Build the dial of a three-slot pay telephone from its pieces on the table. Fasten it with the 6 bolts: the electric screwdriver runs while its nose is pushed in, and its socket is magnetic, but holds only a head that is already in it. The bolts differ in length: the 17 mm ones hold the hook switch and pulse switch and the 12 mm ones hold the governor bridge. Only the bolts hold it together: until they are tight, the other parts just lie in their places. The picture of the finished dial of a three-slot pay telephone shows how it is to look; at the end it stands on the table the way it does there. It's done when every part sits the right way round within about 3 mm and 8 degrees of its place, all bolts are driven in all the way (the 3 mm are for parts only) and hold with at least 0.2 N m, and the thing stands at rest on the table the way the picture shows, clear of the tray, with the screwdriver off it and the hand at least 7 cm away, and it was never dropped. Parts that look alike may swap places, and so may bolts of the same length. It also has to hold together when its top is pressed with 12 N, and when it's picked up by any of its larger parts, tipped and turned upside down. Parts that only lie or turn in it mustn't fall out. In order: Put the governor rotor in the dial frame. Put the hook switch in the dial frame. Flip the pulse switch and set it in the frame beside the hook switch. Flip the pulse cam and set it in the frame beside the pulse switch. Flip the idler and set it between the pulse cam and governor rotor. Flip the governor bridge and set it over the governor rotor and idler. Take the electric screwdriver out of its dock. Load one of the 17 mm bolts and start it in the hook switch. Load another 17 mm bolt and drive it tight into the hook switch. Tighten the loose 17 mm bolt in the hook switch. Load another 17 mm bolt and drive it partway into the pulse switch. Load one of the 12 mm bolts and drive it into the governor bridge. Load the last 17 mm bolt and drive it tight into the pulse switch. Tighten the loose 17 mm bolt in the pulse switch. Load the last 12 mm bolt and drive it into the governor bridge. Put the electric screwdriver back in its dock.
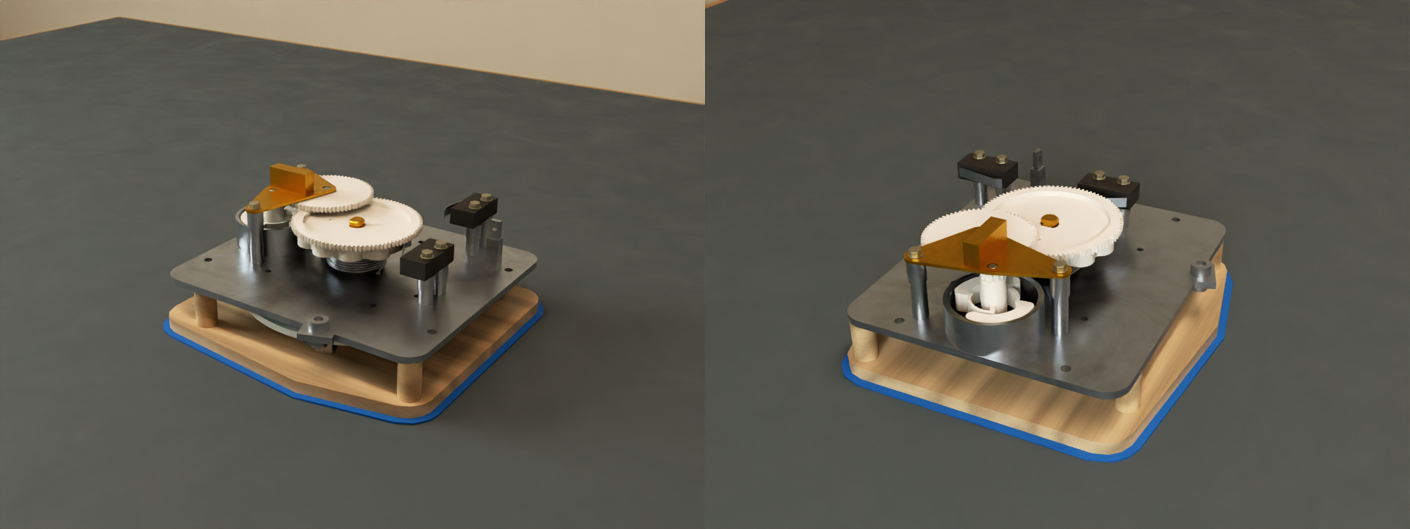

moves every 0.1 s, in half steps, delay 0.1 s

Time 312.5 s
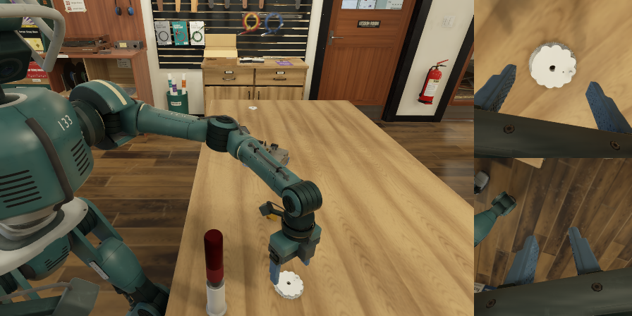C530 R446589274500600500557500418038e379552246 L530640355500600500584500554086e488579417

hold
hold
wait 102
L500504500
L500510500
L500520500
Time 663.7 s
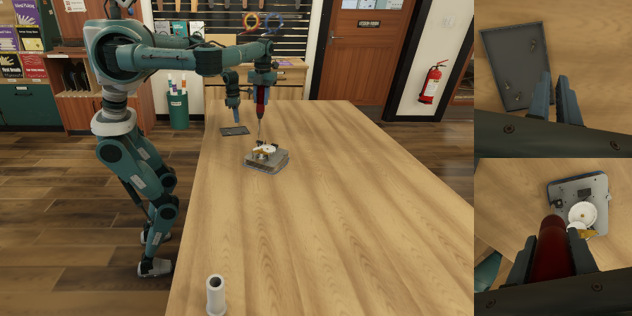C530 R523593524500600500587500451035e475540466 L499635573512599493488495401009e445551626

R500498500 L514530525509492513500
R500498500 L507524513507494508500
L502518506
L502510502
hold
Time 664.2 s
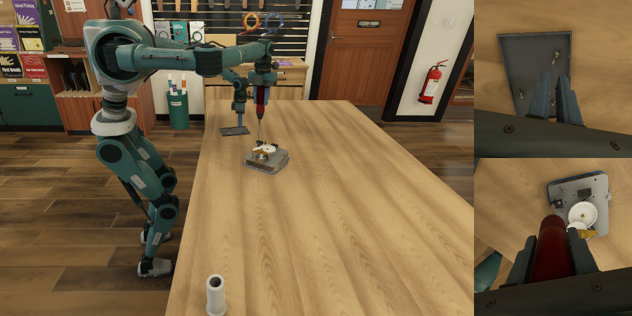C530 R523594524500600500587500451035e475540466 L502643579500600500496500400009e446557618

L500500500
hold
hold
hold
hold
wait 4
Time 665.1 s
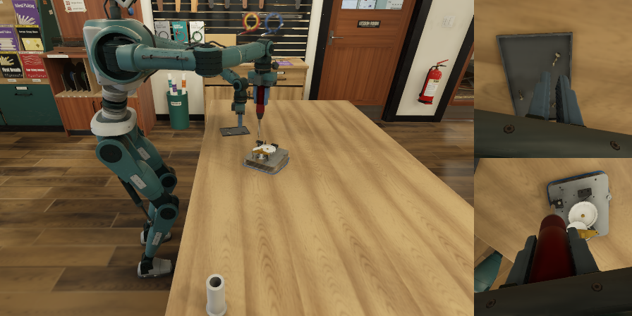C530 R523594524500600500587500451035e475540466 L503643579500600501496501400009e446558618

hold
hold
hold
hold
hold
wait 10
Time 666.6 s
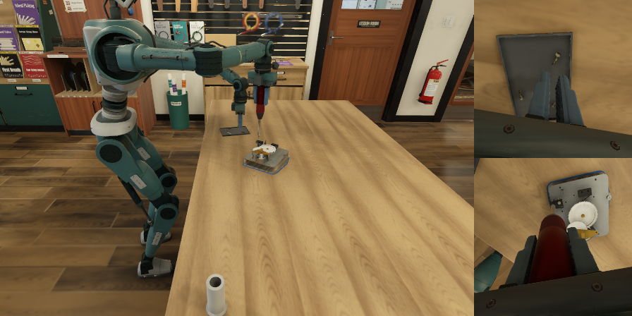C530 R523594524500600500587500451035e475540466 L503643579500600501496501400009e446558618

hold
hold
hold
hold
hold
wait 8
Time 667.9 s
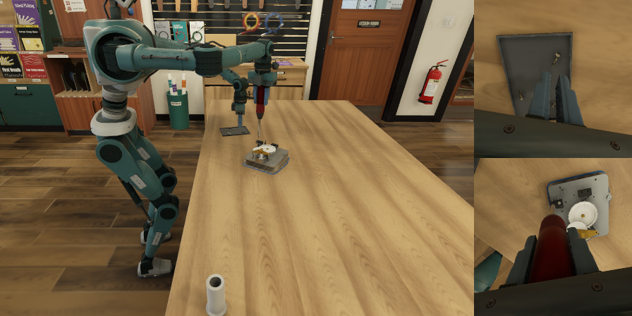C530 R523594524500600500587500451035e475540466 L503643579500600501496501400009e446558618

hold
hold
hold
hold
hold
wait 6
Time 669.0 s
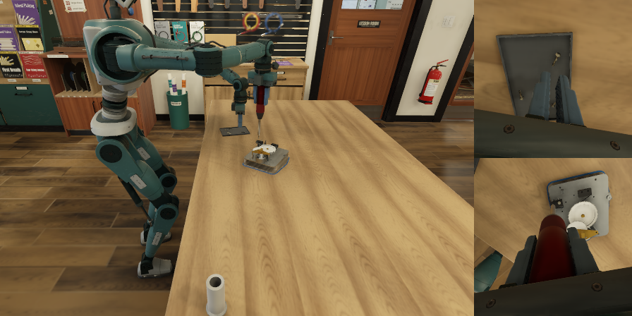C530 R523594524500600500587500451035e475540466 L503643579500600501496501400009e446558618

hold
hold
hold
hold
hold
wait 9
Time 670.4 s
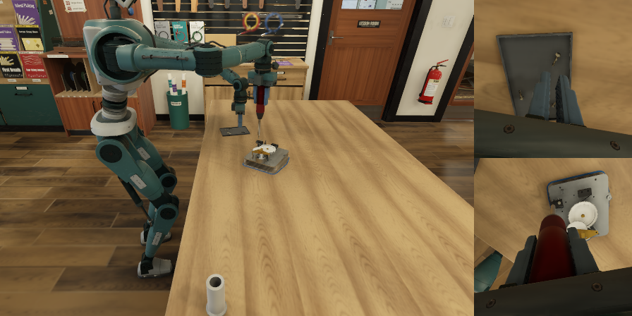C530 R523594524500600500587500451035e475540466 L503643579500600501496501400009e446558618

hold
hold
hold
hold
hold
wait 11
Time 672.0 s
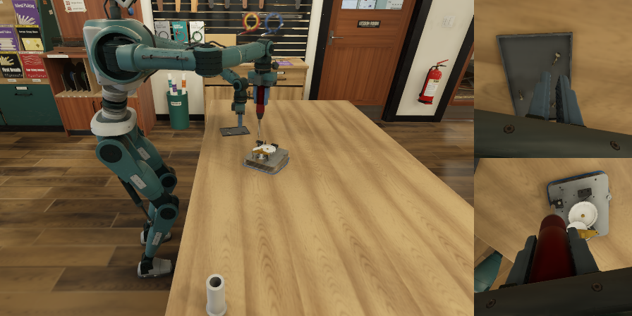C530 R523594524500600500587500451035e475540466 L503643579500600501496501400009e446558618

hold
hold
hold
hold
hold
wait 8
